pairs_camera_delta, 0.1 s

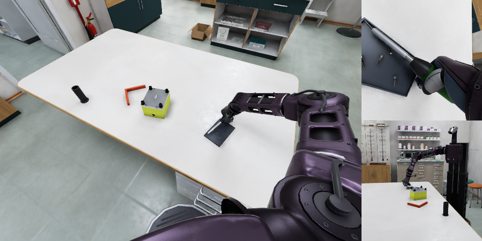R 257 2 782, 40 64 65, -47 -46 75, 0, tips 13 36 100, 18 39 104, 5 29 100, -10 38 102, -24 40 91. Base. Head -18 54. Camera 1419, 0 -59 -81

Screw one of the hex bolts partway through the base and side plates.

position x=-3 y=-3 z=+1 rotation rx=+0.3 ry=-0.5 rz=-0.7 thumb thumb_x=+2 thumb_y=+24 thumb_z=-12 index index_x=-4 index_y=-30 index_z=-22 middle middle_x=+1 middle_y=-4 middle_z=-3 ring ring_x=+0 ring_y=+1 ring_z=+0 little little_x=+0 little_y=-3 little_z=-1 | base forward=+0 left=+0 turn_left=+0.0
